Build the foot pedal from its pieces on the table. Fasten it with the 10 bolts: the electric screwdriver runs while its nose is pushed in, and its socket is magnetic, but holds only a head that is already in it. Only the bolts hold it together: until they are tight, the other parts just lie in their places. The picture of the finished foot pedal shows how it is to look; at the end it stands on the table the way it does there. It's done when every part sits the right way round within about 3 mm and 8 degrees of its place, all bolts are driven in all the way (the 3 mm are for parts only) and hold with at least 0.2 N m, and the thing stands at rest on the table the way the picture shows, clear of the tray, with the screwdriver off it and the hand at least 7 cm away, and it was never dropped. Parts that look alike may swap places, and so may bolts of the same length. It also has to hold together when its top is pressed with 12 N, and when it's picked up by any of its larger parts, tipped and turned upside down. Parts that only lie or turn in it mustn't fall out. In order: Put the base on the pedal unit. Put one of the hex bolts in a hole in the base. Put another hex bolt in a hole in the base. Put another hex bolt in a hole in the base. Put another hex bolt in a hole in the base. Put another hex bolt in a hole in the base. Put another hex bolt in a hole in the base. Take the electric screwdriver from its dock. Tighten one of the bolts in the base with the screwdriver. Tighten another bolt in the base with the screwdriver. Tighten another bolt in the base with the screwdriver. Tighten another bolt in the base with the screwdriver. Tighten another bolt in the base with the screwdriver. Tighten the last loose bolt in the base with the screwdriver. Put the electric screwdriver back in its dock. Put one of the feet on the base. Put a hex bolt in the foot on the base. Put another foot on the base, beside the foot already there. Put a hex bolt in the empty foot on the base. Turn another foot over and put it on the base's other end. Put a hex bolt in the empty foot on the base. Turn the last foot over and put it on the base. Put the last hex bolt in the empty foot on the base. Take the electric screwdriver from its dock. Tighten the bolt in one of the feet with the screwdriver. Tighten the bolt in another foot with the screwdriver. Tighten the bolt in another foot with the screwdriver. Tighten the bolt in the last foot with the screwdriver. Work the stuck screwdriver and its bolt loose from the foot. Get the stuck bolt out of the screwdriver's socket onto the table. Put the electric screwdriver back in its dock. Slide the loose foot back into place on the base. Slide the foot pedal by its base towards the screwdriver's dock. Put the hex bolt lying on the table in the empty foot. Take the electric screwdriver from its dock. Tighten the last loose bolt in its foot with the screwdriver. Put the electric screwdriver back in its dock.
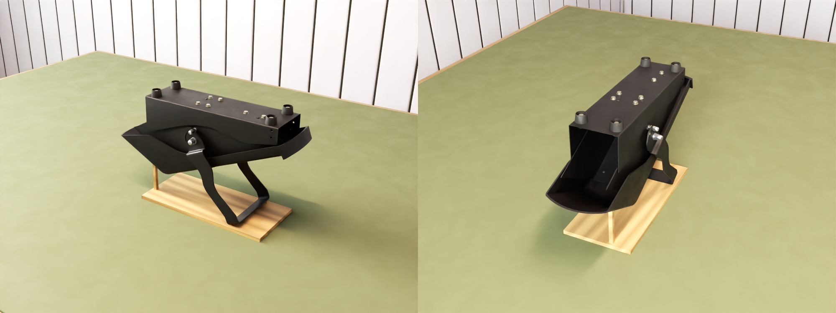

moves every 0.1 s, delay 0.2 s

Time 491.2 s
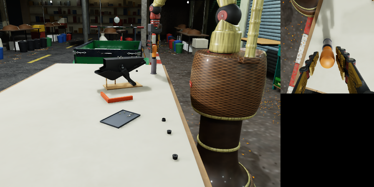C518 R529555673499600501407499463050e575410617

hold
hold
hold
hold
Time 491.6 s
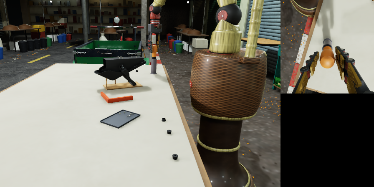C518 R529555673499600501407500463043e575410617

hold
hold
hold
hold
